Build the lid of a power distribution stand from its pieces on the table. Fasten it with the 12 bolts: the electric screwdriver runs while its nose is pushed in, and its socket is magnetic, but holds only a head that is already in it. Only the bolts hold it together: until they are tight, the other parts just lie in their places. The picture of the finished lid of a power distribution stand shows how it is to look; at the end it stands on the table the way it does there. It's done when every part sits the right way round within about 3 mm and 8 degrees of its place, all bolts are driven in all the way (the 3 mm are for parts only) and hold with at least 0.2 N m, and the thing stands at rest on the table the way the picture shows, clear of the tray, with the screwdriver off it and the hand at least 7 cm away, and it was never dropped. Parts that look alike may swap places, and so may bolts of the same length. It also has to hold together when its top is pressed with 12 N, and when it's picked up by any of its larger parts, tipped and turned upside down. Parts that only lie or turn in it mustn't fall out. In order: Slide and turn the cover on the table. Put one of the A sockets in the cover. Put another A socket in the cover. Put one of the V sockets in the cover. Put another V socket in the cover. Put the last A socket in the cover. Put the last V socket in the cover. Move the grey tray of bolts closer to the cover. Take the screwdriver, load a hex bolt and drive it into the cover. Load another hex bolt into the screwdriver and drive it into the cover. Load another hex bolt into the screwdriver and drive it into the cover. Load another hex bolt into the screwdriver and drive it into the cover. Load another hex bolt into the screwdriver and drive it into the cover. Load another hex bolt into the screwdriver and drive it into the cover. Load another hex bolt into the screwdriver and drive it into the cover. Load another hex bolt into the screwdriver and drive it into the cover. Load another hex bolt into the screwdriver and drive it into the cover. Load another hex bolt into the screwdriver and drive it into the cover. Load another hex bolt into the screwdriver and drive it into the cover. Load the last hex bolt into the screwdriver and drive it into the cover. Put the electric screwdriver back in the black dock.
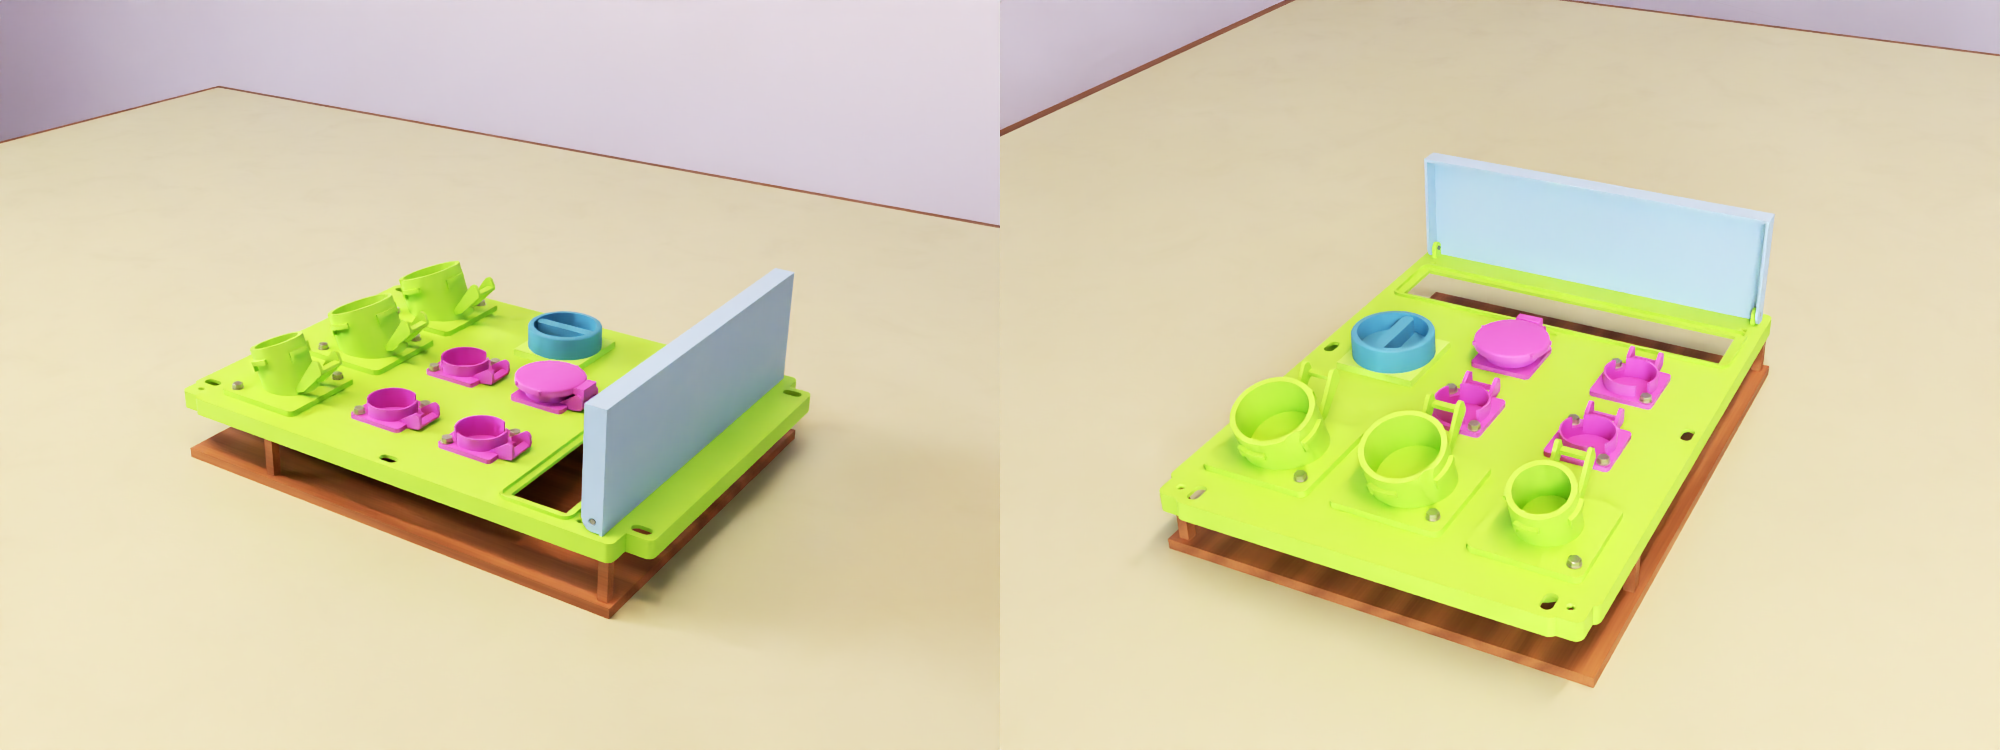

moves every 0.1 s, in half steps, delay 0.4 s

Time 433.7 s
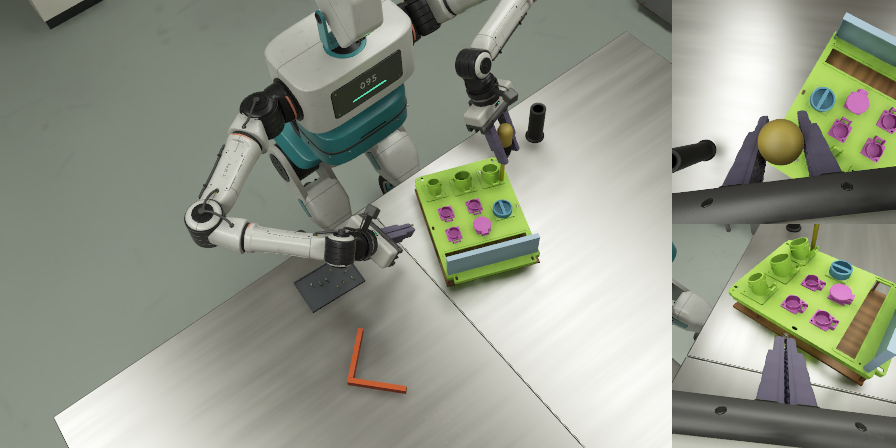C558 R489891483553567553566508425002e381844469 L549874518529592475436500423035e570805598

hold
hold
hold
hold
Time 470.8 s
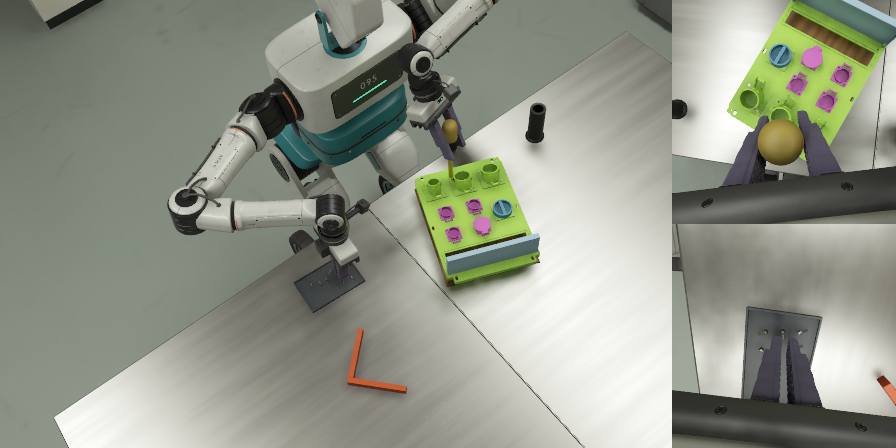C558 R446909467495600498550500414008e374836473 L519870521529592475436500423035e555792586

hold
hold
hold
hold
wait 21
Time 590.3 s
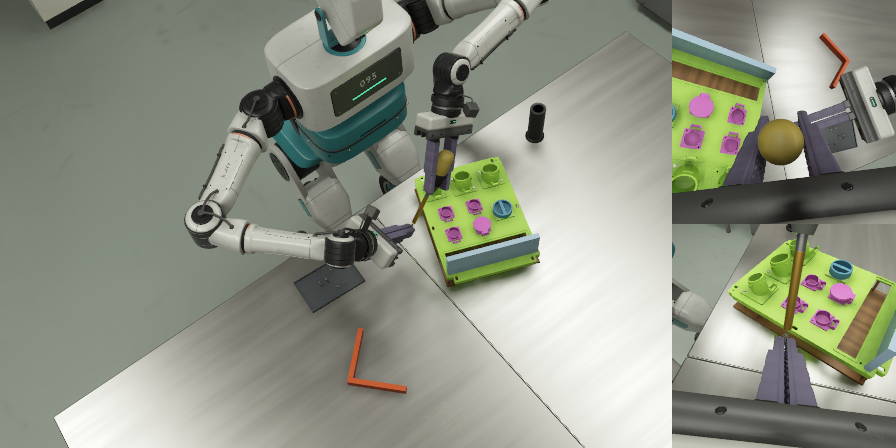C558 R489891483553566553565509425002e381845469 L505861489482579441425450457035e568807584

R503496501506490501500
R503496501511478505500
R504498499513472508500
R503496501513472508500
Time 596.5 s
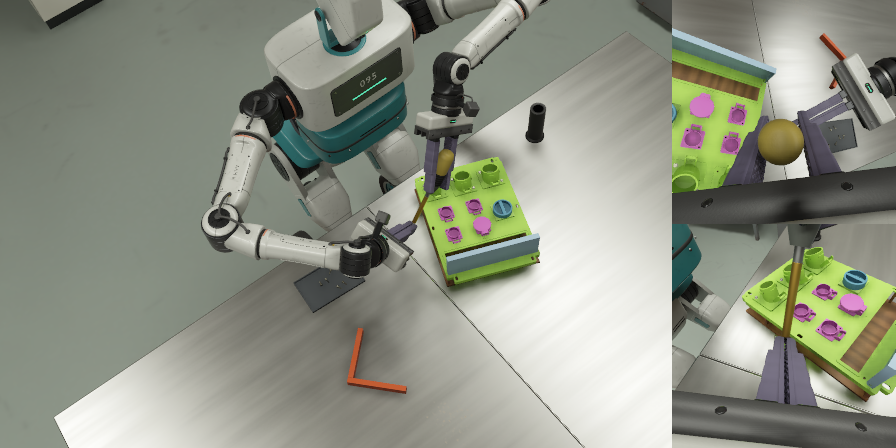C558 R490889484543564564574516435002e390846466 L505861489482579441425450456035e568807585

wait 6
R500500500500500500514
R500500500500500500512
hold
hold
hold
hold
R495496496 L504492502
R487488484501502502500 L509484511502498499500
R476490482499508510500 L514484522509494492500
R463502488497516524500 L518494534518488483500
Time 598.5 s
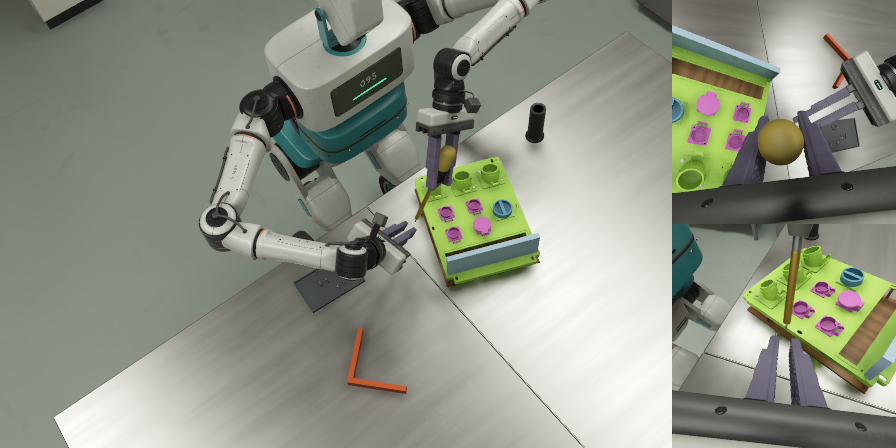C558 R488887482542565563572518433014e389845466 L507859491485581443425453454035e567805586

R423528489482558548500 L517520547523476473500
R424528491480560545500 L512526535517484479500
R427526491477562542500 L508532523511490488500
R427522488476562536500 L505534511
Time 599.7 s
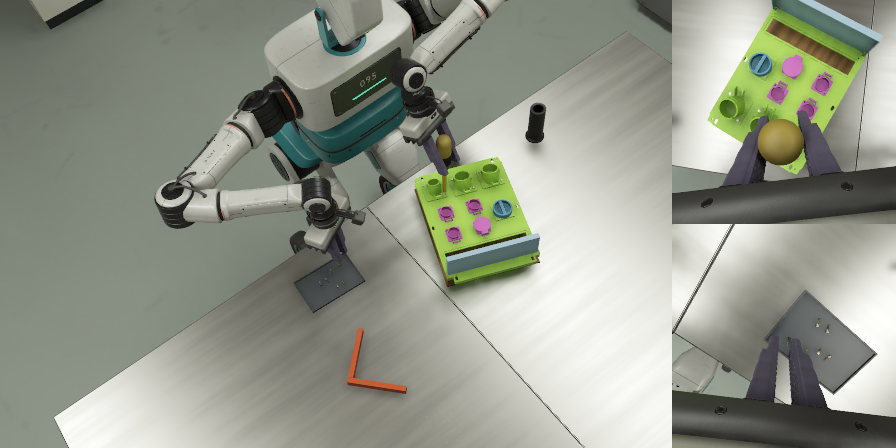C558 R446902475505600501453503412014e367834476 L514871511529592475436500424035e550792576

hold
hold
hold
hold
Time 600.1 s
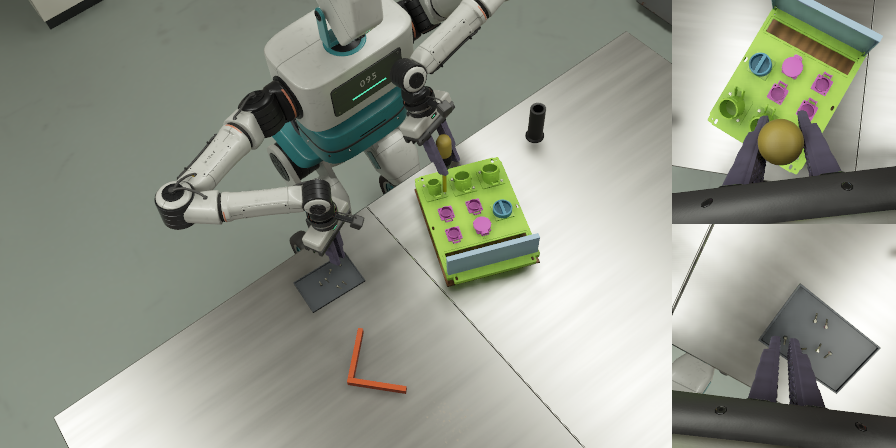C558 R444906475503600498448500414011e367835476 L515871511529592475436499424035e550792576

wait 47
R501508497
R506518494500498500500 L499500498
R509524492500496500500
R509524492 L502502499
R504522495500498500500 L501502502
R503518498 L501502502
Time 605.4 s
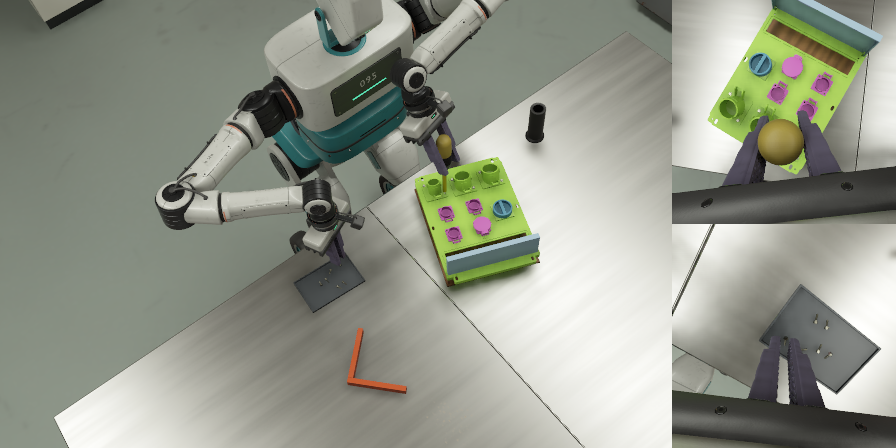C558 R444906475503600498449500414011e367835476 L515871511529592475436499424035e550792576

R501512502500500500489 L500502500
L500504500
R500502500 L498504501
hold
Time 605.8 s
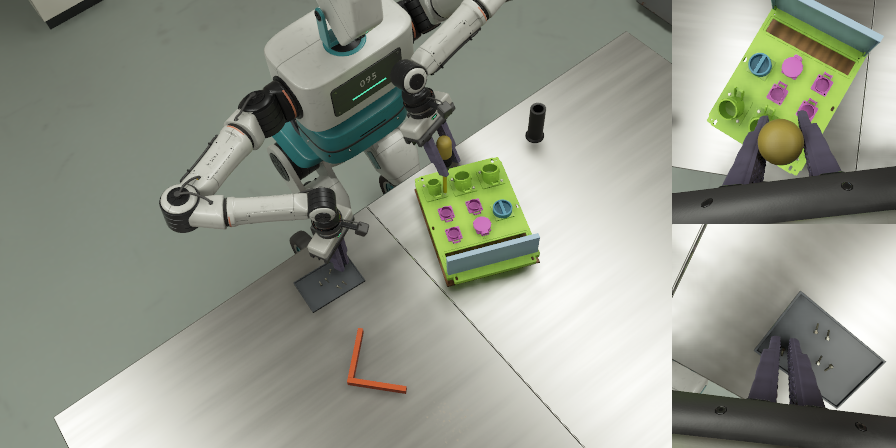C558 R446912473503600499451500413011e369837475 L515871511529592475436500424035e550792576

hold
hold
hold
hold
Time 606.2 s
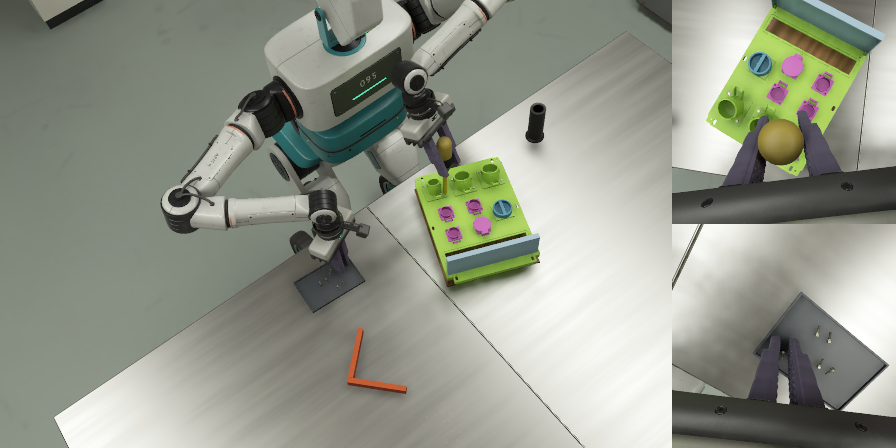C558 R446913473503600499451500413007e370837475 L515872511529592475436500424035e550792575

hold
hold
hold
L500498500
Le494494502
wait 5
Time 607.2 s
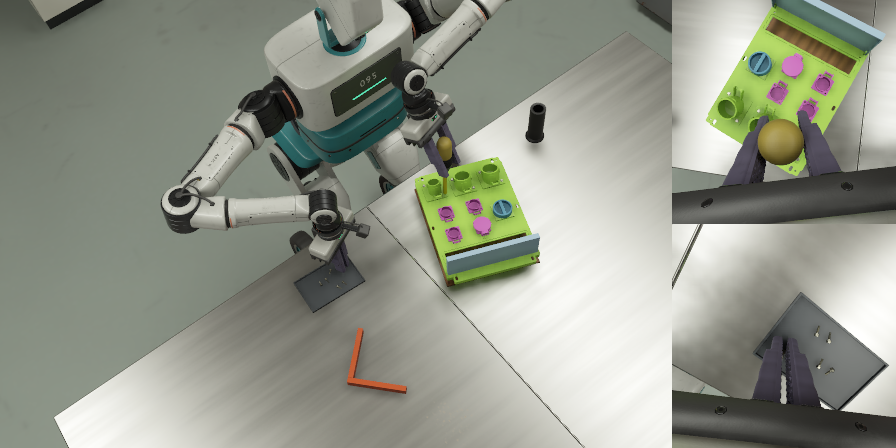C558 R446913473503600499451500413006e370837475 L515873511529592475436500424035e550792576

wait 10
R500498500500502500500 L500500500
R502488499500508500500 L500506500
R506486494500520500500e506488498 L500512500
R509492489500538500500 L500516500
R511498483500550500500 L499518498
R510500486500550500500 L501512497502500499500
R509506489500538500500 L502512499
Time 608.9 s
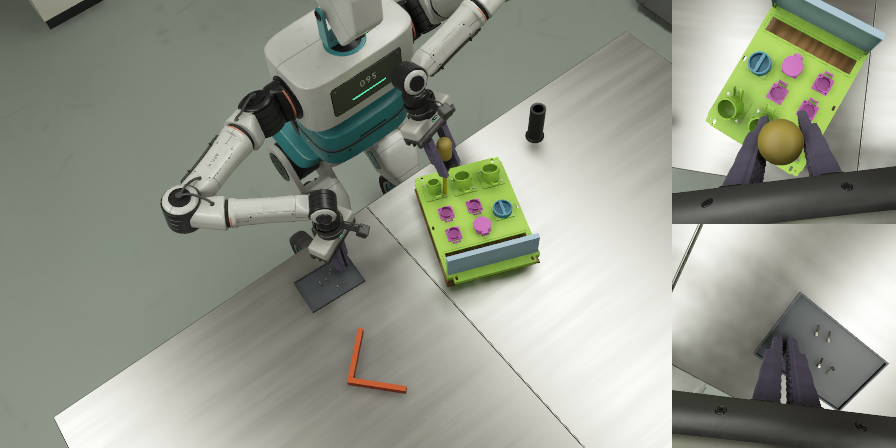C558 R446913473503600499449500414006e370837475 L515873511529592475436500424035e550792576

R504512492500520500500 L504512502
R501512494500508500514
R501506497500502500508 L501512502
L499512503
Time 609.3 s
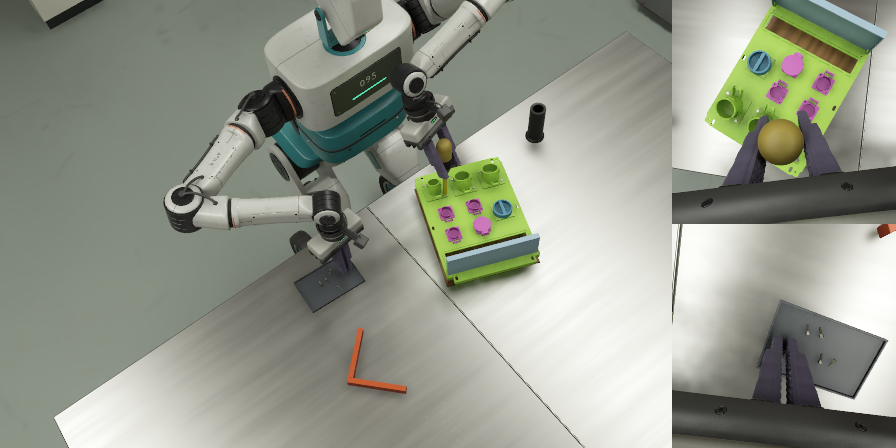C558 R448911471502600498426500433006e372835473 L515874511529592475436500423035e549792575

L498512501
L499512498
hold
L501512497
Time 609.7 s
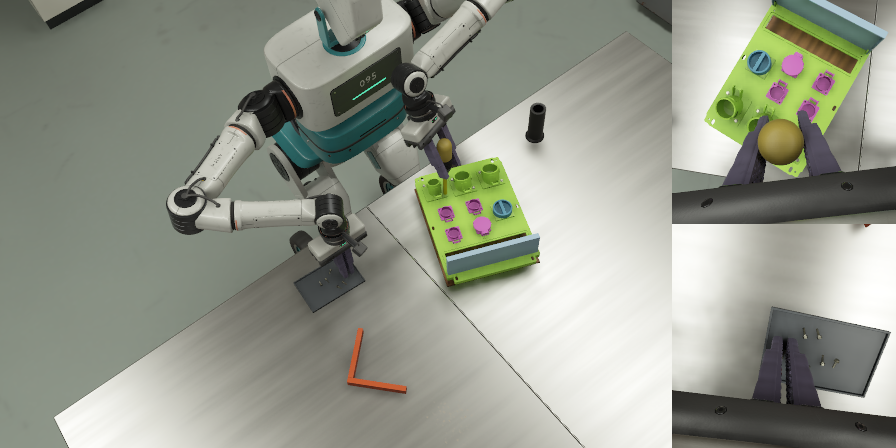C558 R449913470502600498417500444006e373836473 L515874511529592475436500423035e550792575

L502512496
R498494501 L503512498
R498482504501500502500 L503512501
R492478510505500504494
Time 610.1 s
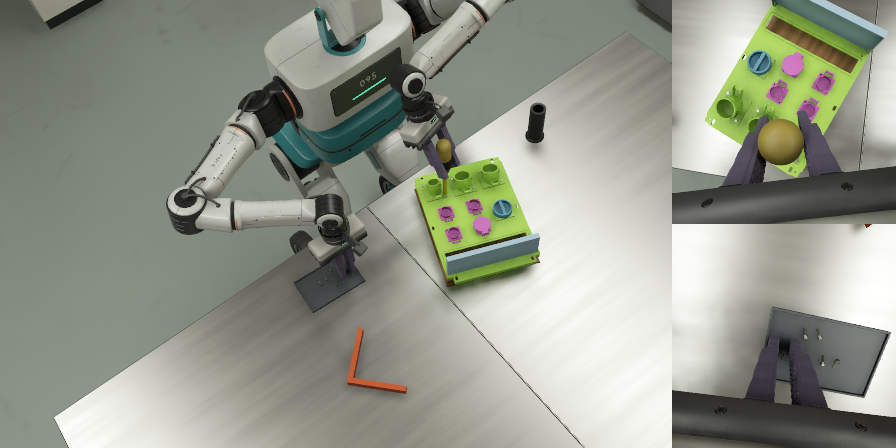C558 R449913470502600498417500444014e373836473 L515874511530592476436500423035e549792574

R484486523512500507500
R484496523513500508500
R491500511 L500512500
hold
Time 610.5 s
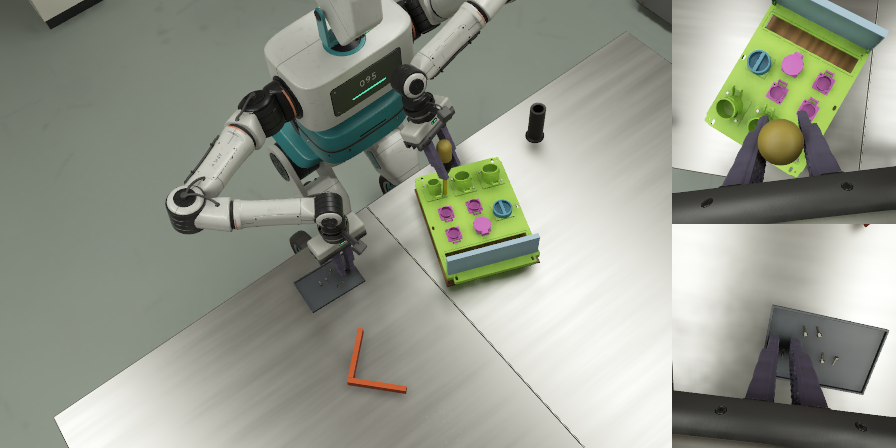C558 R448911470502600498417500444014e373835473 L515874511529593476436500423035e550793575

hold
hold
hold
hold
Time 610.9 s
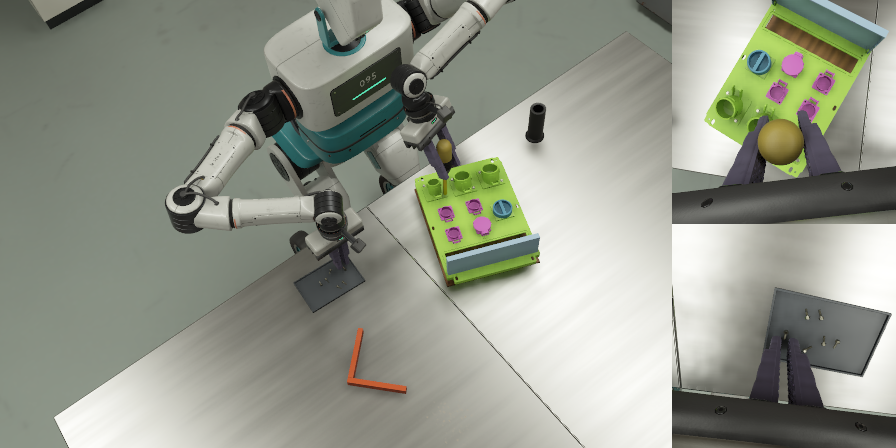C558 R446909474497600505417500444006e373835473 L515875511529592476436500423035e550792575

L500512500
hold
hold
hold
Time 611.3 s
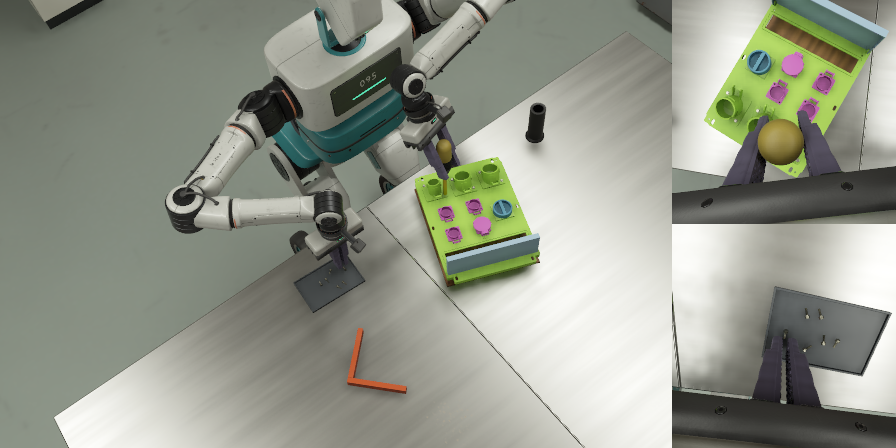C558 R445909474497600505417500444006e373835473 L515875511529592476436500423035e549792574

hold
hold
L503510501
hold
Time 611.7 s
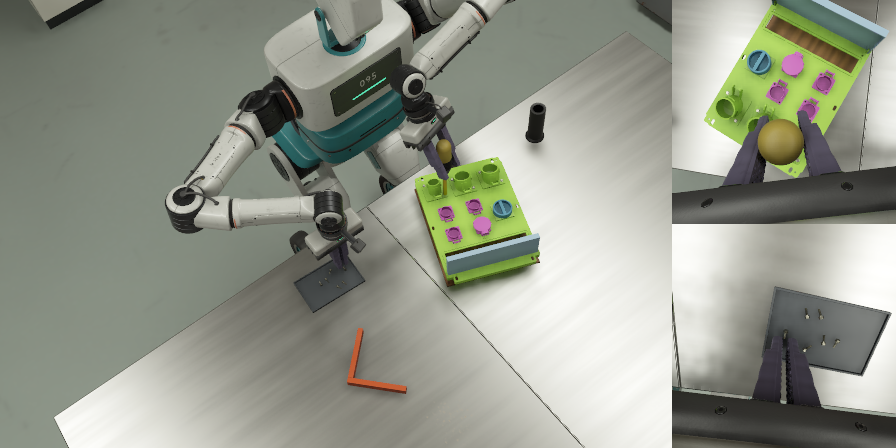C558 R445909474497600505417500444006e373835473 L515875511530592476436500423035e549792574

L503512501
hold
hold
hold
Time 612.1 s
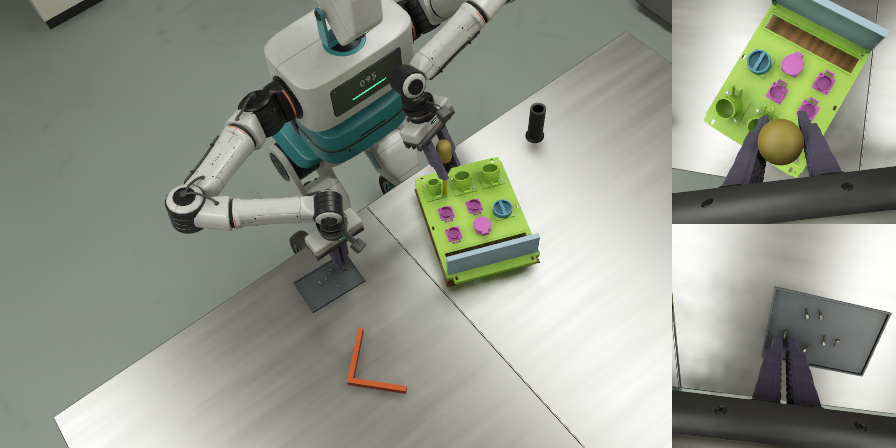C558 R445909474497600505417500444006e373835473 L515875511529592476436500423035e550793574

hold
L502510499
hold
hold
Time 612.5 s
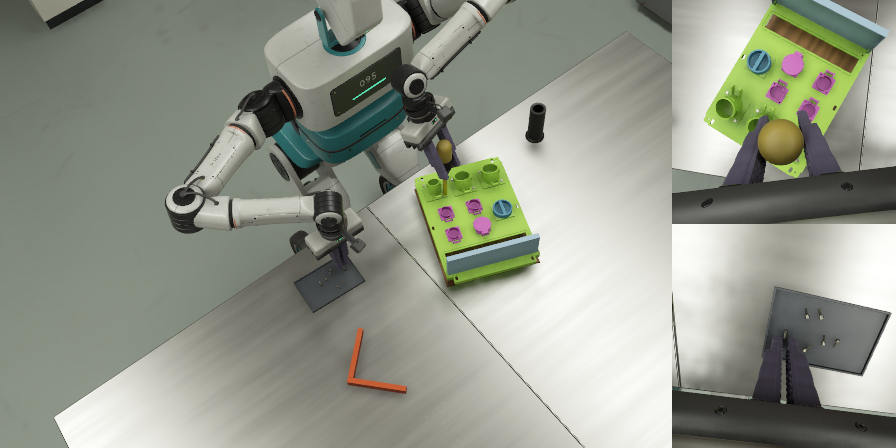C558 R445909474497600505417500444006e373835473 L515875511529592475436500423035e550793575

hold
hold
hold
hold
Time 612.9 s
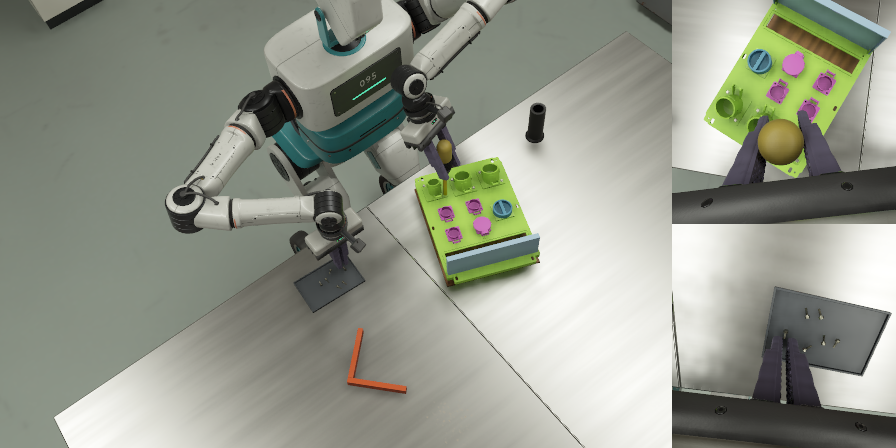C558 R445909474497600505417500444006e373835473 L515875511529593476436500423035e550793574

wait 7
R500506500500502500500 L502506499500498500500
R501514502500506500500e502496499 L503500501500494500500
R501518502 L501496502500492500500
R502516499500502500494 L500498500
R500512500 L500496500499498498500
R500506500 L502492499
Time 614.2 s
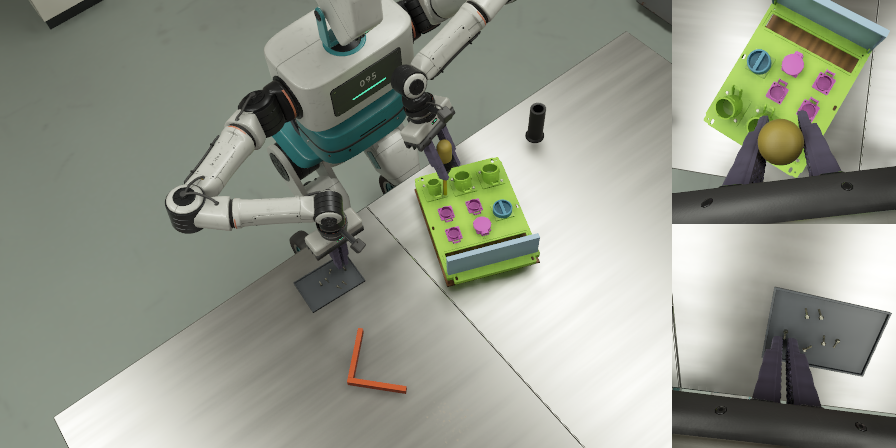C558 R445910474497600505417500444006e373835473 L515875511529593476436500423035e550793574

L502490499
hold
hold
hold
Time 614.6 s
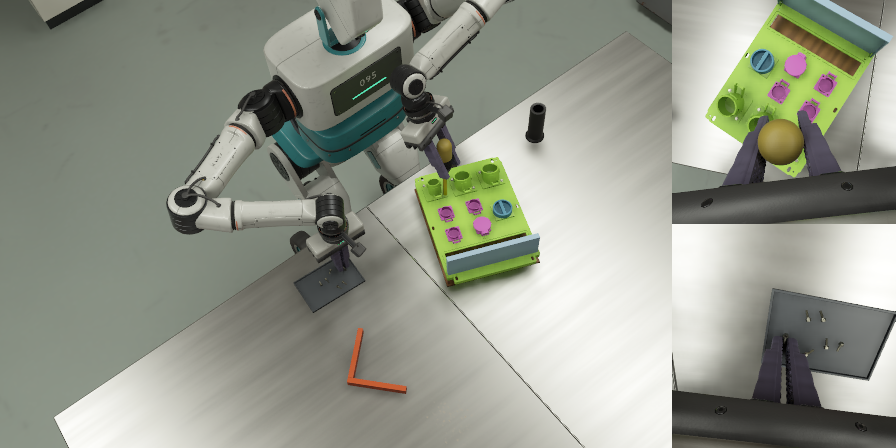C558 R446913474497600505416500446006e374835473 L515874511530593477439500421035e549791574

hold
hold
hold
hold
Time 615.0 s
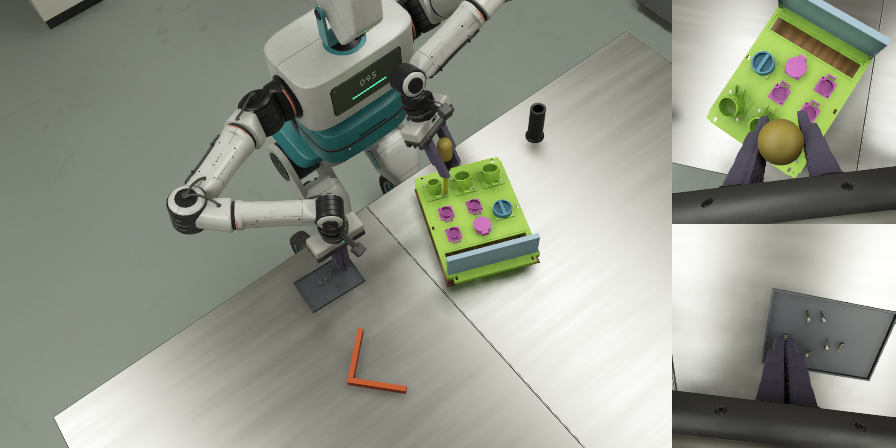C558 R446913474497600505416500446002e373835473 L515873511531592477439500421035e549791574

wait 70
R503488501502498499500 L500484500
R506470501503494498500 L500464500
R517462503506480491500 L497454495498504504500
R534468508512460482500 L493460486494512509500
R551476512515442473500 L488472467486522519500
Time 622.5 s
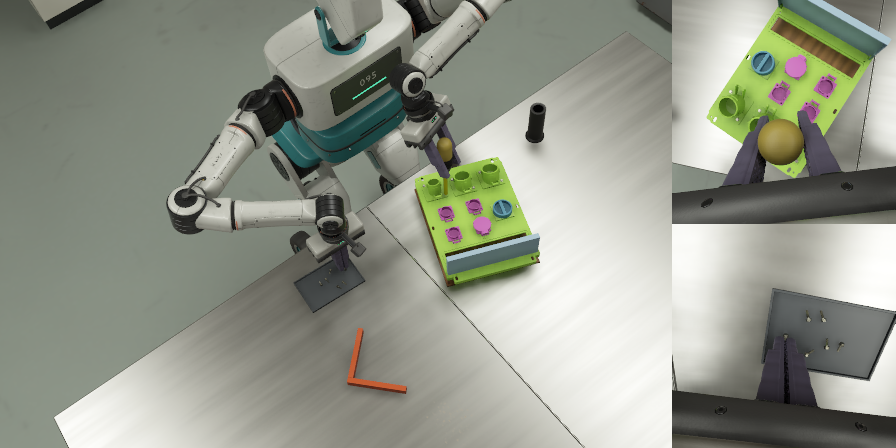C558 R446913474497600505416500446002e373835473 L515873511531592477439500421035e549791574

R562482514517432464500 L481480450479534526500
R567484513513428458500 L476482439471542529500e561550534
R567482513510428455500e507512496 L472478437464544529500
R565480512505428451500 L475478445465540526500
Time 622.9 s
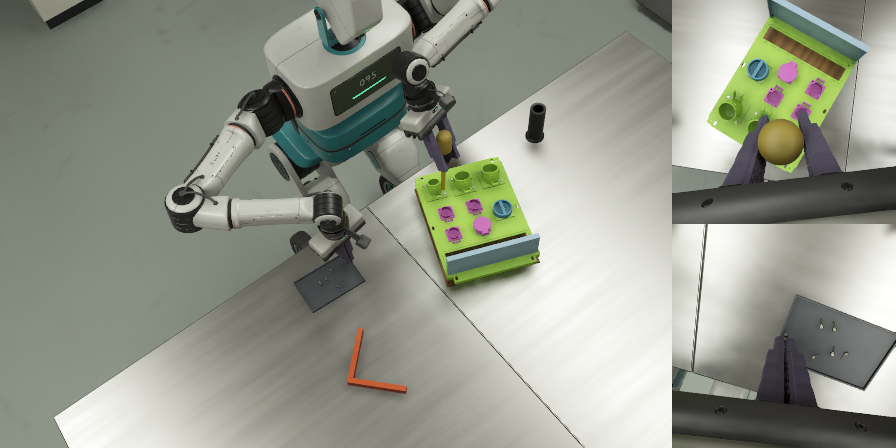C558 R451906475505599512430512429002e373834473 L514864508524593472434494425035e551790578

R565480512503430447500 L479480454467534519500
R565480512498434443500 L482492466476524514500
R565480512496436440500 L483506478487512506500
R561480512493442442500 L489512488
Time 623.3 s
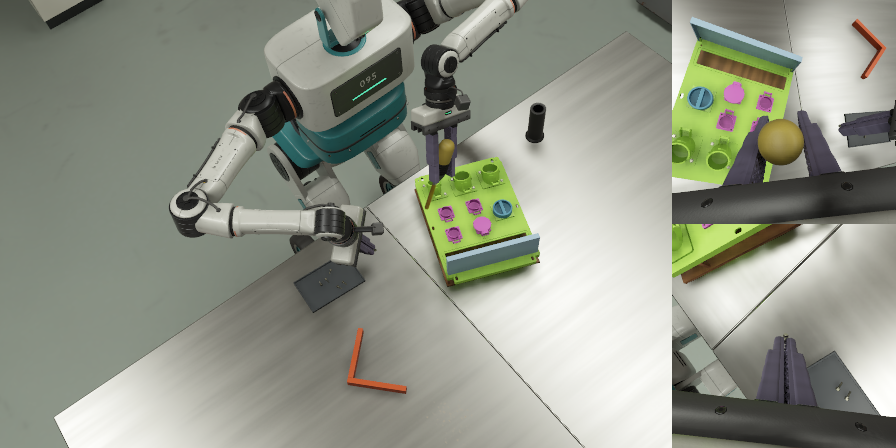C558 R464902478522594527476532408002e375837472 L509861497496587451421468448035e563801584

R553480508492452448500 L495508496
R542480508493468461500 L498500501498500501500
R527478508496484479500e509500496
R514482507498494489500
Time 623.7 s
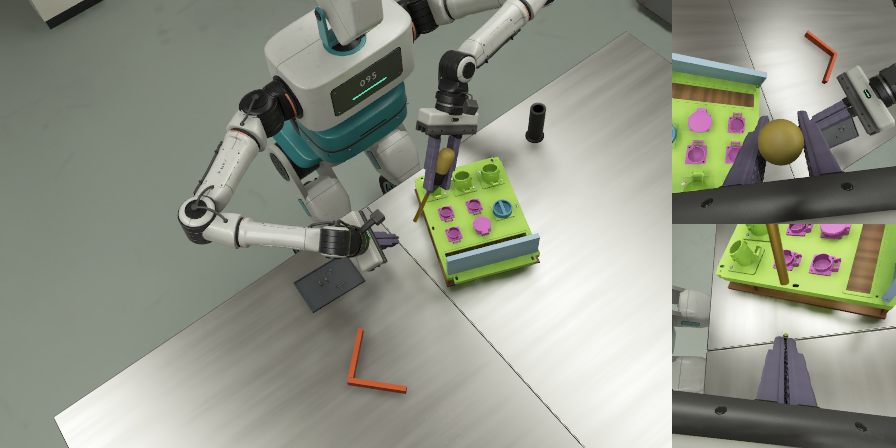C558 R481897481543578546544526414002e378842470 L505860489477576439417452471035e570810586

R505490504
hold
hold
hold
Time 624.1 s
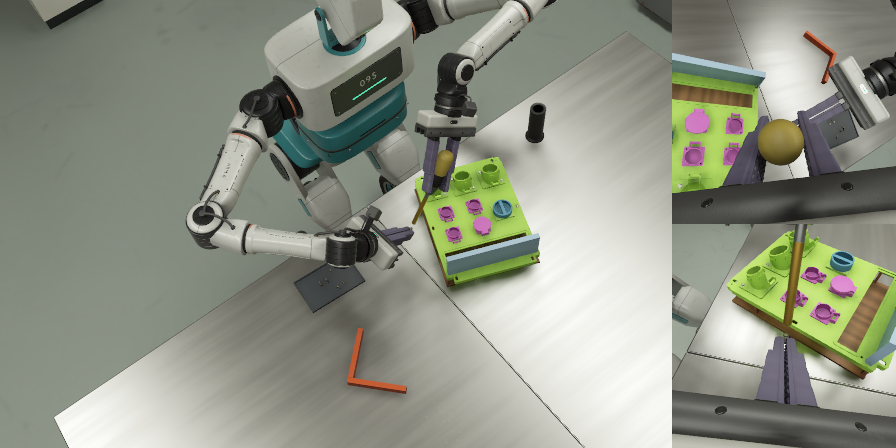C558 R489892482551569552565509424002e382845469 L504860488477575438417451472035e570810586

L500498500
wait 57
R500498500498498501500
R501494502495498503500
R504488502493498504500
R504488502495500503500
R504490502
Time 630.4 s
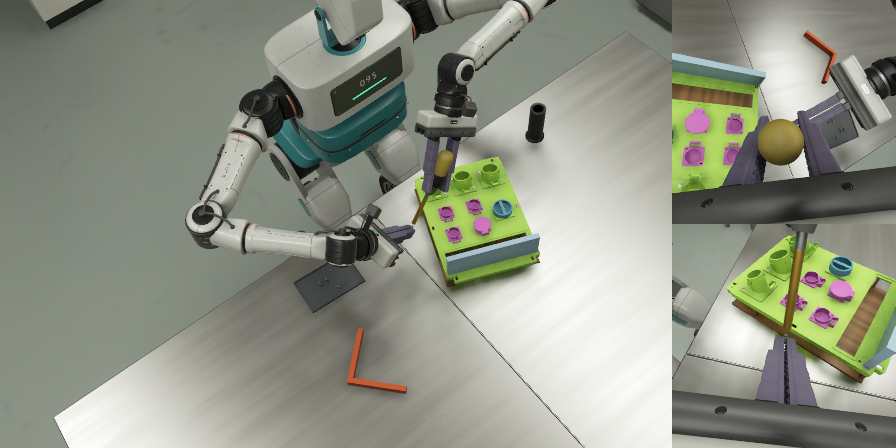C558 R489892483552568552565508425002e382845469 L504860488477575439417451471035e570810586

R503494501
R501494502500498500500
R501496502504490502500
R502496503509482506500
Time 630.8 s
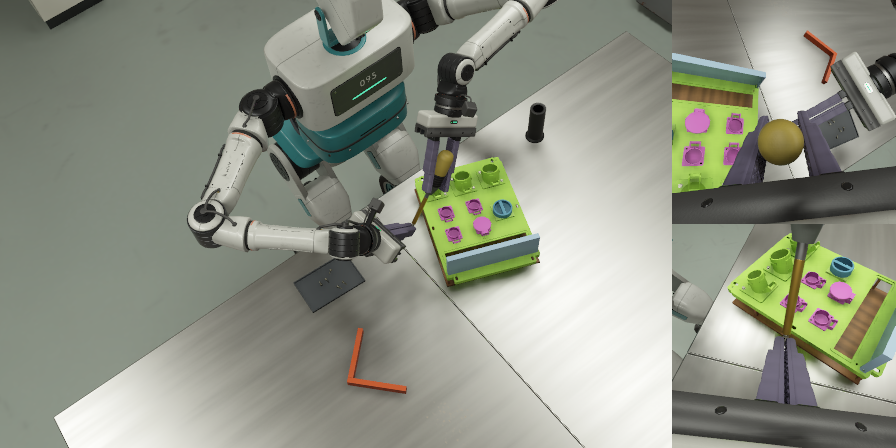C558 R490890483549571550566507425002e383843468 L504860488477575439417451471035e570810586

R502498503512478507500
R501500502511480505500
R501498502503498501500
R501498502492514496500
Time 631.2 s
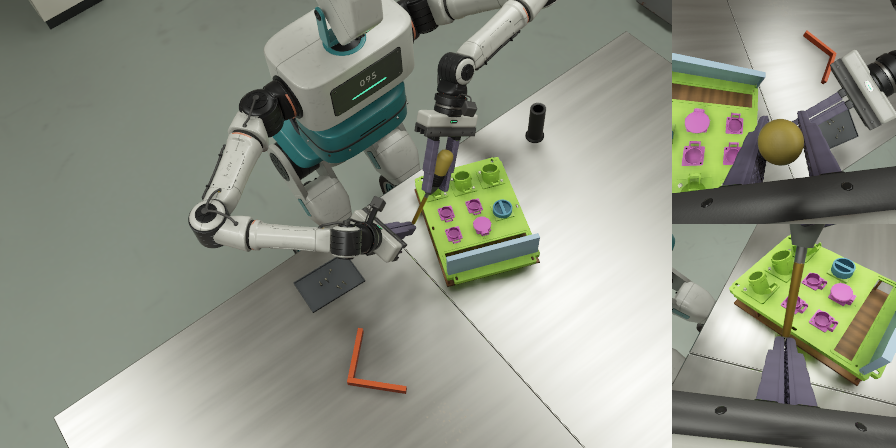C558 R490889483547572552568508427002e385843467 L504860488477575439418451471035e570810586

hold
R500498500501504497500 L497498499500500500500
hold
R500498500 L500500500
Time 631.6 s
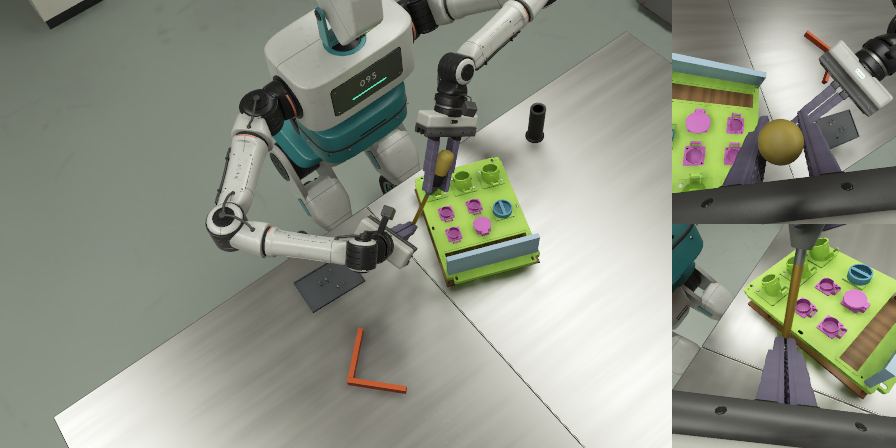C558 R490889483538570561575515436002e393844466 L505860488477576439417451471035e570810586

hold
hold
hold
hold
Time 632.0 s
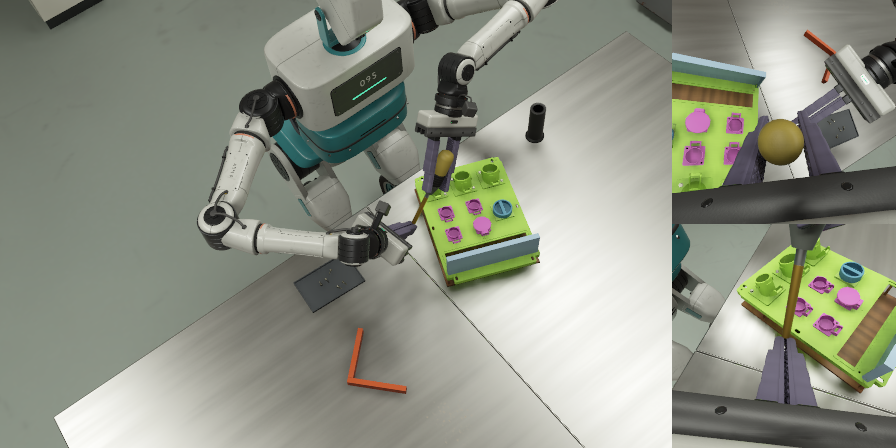C558 R490889483543570557572512431002e389844466 L504860488477576439417451471035e570810585

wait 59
R501500502500500500514
R501500502500500500512
hold
hold
hold
hold
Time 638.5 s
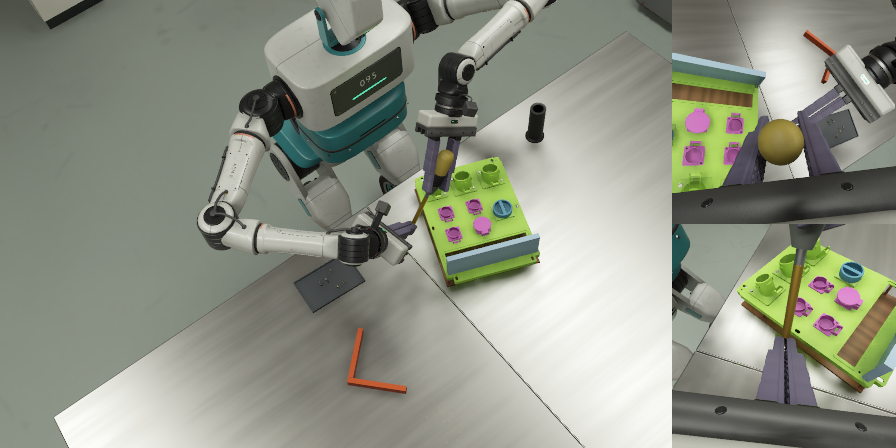C558 R490889483543571557572512431002e389844466 L505860488476576439418451471035e571810586

hold
R493494493497500499500 L507492503502498499500
R487484484496498498500 L516482509505496497500
R479488480487490494500 L528486517512488492500
R469504480473478489500 L539500527523478487500
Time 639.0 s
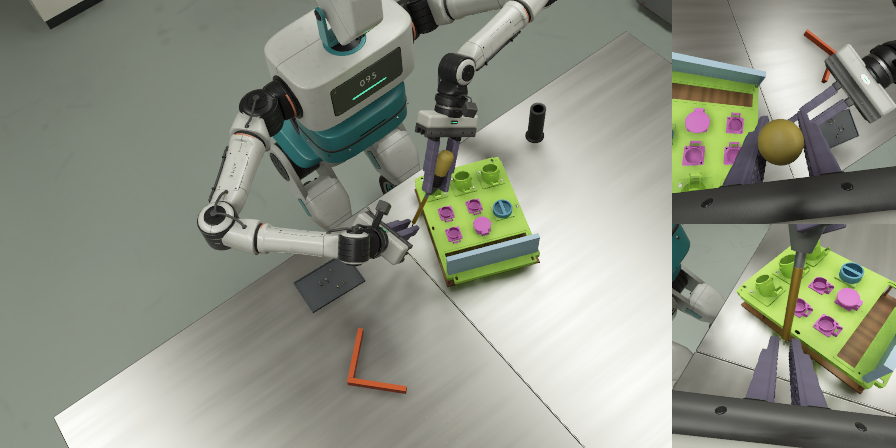C558 R490889484543570557572512431014e389844466 L504861488476576439417451471035e570810585

R458518477459464482500 L547510531530472480500
R451524473447452478500e457492514 L552514535532466476500e457452483
R447526471440446478500 L556516537528464474500
R448528470437442482500 L554518538526464471500
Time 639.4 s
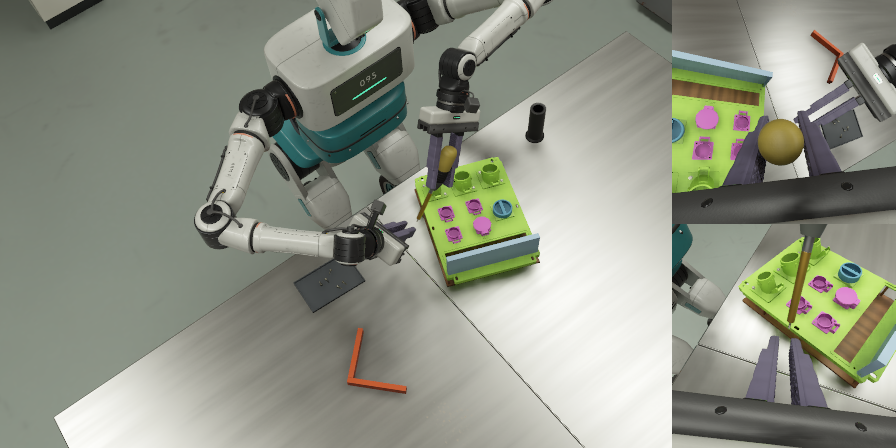C558 R488887481543572554574507433014e387843467 L508858490481579442417455465035e570808586

R448528470441440487500 L546520532521468474500
R447528468441438491500 L536524524516474480500
R446528469442436496500 L523530516509484489500
R447528471442434500500 L509534506504494495500
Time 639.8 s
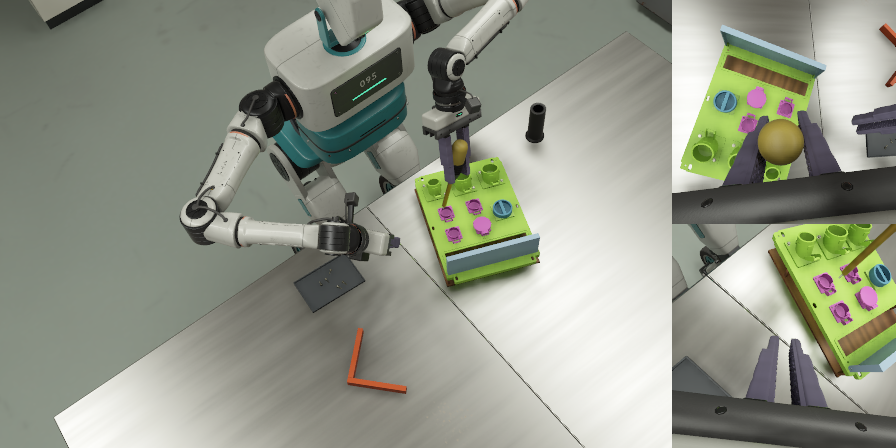C558 R477892475539584538590474465014e378842470 L519862498508591460424480439035e562799583

R447526471445434503500 L501526502
R446526469446434509500
R452524475453442512500
R461520481462452511495
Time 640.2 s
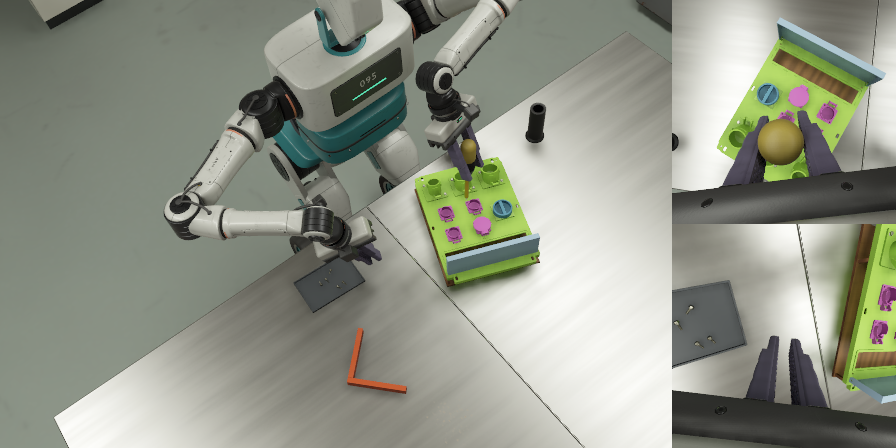C558 R466898468534593514590463524014e369843474 L528867503528592475436499423035e555795578

R473522489477470508500
R488528496489486505500
R496522498
hold
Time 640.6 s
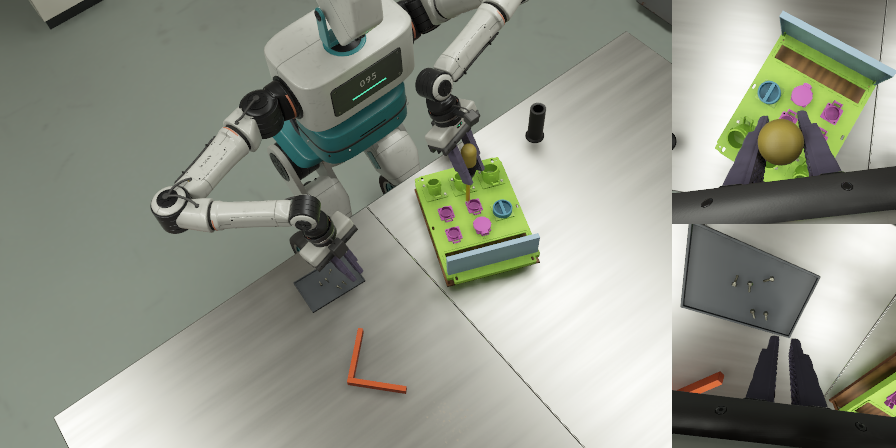C558 R454904462528596491566488574014e361844480 L528871503529592475436500423035e556796577

hold
hold
hold
hold
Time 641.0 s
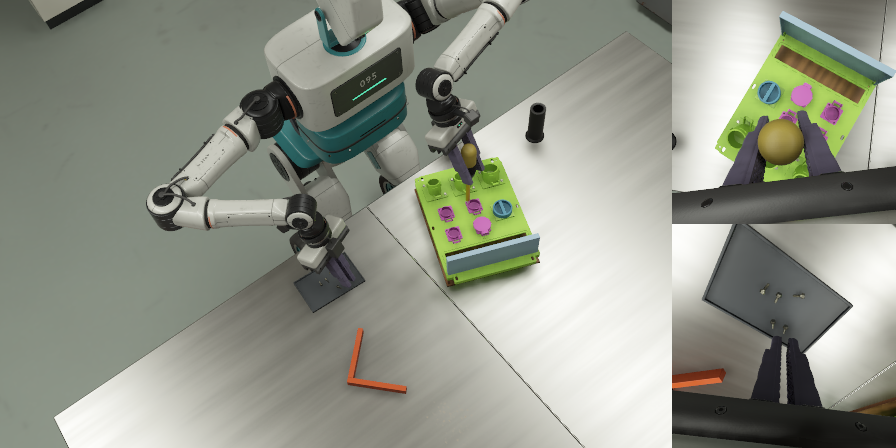C558 R451909460526595484554500584008e358845482 L528871503529592475436500423035e556796577

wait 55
R500502500
R497510502500506500500
R494518502500510500500 L498500501
R496518501 L498502501
R498512501500502500492 L498504501
R500508500500502500500 L500504500
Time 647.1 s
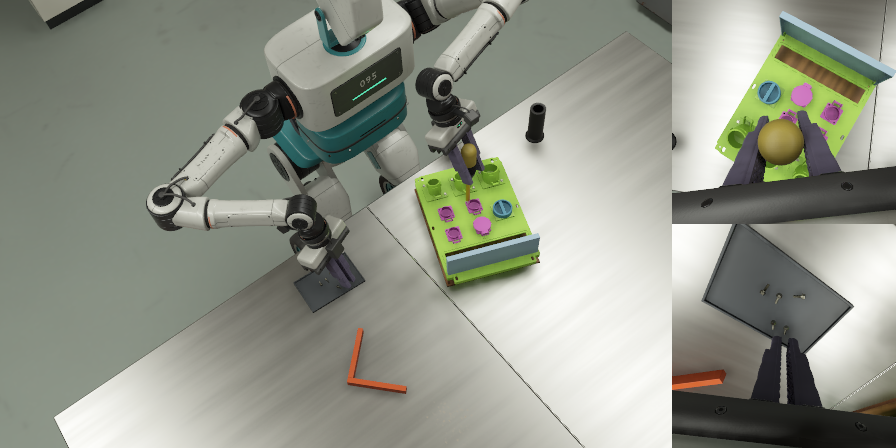C558 R451909460526595484555499583008e358845482 L528871503529592475436500423035e556796577

L500504500
R500504500 L500504500
hold
L499500498
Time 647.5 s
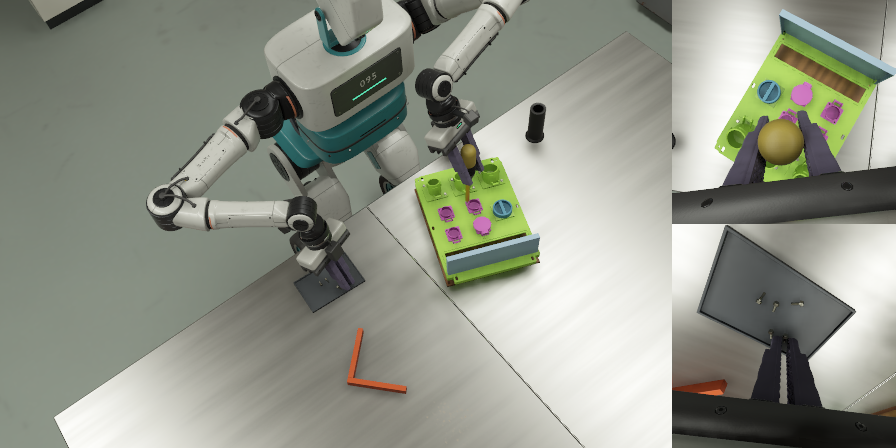C558 R450912461525595482559499581006e358846482 L528872504529592475436500423035e556797577

hold
hold
hold
hold
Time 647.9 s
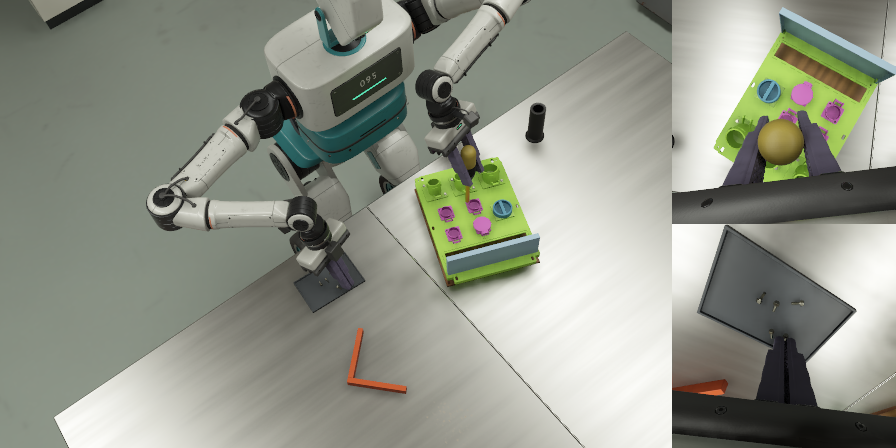C558 R450912460525595482559499581002e358846482 L528873504529592475436500423035e556797576

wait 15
Le494494502
R499496506500498500500 L498502501
R499488510500494500500 L498506501
R499492510500492500500 L499512503
